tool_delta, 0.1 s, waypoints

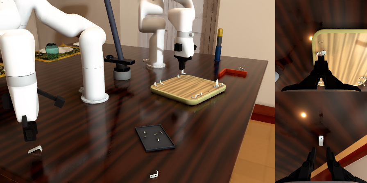R -317 379 676, 0 100 0, 25 0 -97, 28. L 237 355 1334, 0 100 0, 70 0 -71, 0. Camera 454, 0 35 93, 100 0 0

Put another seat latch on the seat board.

R500500500 L500500501500500500499
